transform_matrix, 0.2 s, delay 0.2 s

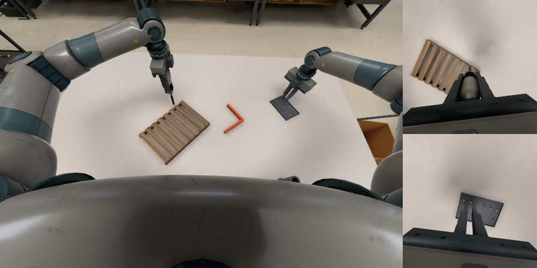R 654 -455 41, 0 1 -100, -82 -57 0, 13. L 595 164 186, 0 0 -100, 100 -4 0, 36. Base. Camera 118 0 711, 42 1 -91, 2 -100 0
right matrix: 0.570 -0.822 -0.004 0.654 -0.822 -0.570 0.007 -0.455 -0.008 0.000 -1.000 0.041; gripper: 0.013
left matrix: 0.041 0.999 0.004 0.595 0.999 -0.041 0.005 0.164 0.005 0.004 -1.000 0.186; gripper: 0.036
base: 0.000 0.000 0.000

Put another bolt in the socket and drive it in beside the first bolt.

right matrix: 0.563 -0.827 -0.005 0.654 -0.827 -0.563 -0.001 -0.456 -0.002 0.005 -1.000 0.039; gripper: 0.010
left matrix: 0.041 0.999 0.005 0.594 0.999 -0.041 0.004 0.164 0.004 0.005 -1.000 0.188; gripper: 0.000
